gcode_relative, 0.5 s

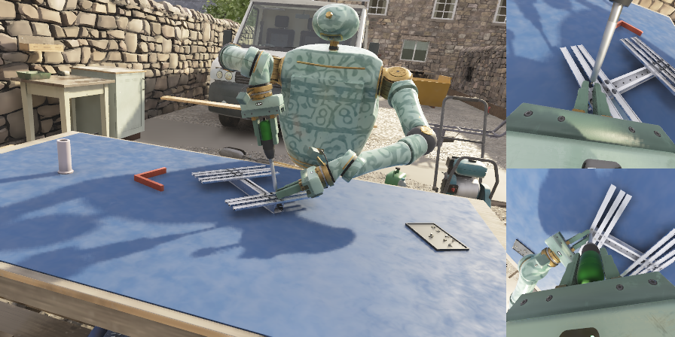R 620 -64 214, -5 25 -97, 1 -97 -25, 34. L 608 -12 62, 24 -83 -50, -96 -27 0, 9. Base. Camera 1591 231 457, -90 -31 -31, -35 93 9

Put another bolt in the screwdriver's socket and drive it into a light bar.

T1 G91 G1 X-0.8 Y-2.2 Z9.4 A-0.2 B-0.1 C0.0 S24.5
T2 G91 G1 X-5.2 Y19.9 Z9.9 A0.8 B0.3 C0.0 S11.2
